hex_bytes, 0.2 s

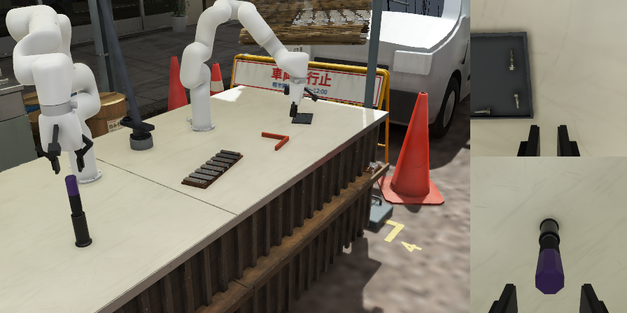R -471 500 1097, 0 100 0, -99 0 -14, 54. L 261 687 2045, -10 99 4, -26 1 -97, 15. Camera 757, -1 41 91, 100 3 0

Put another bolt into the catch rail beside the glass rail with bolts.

8007FF80080080080065C8F85FE7F378093481CD4F
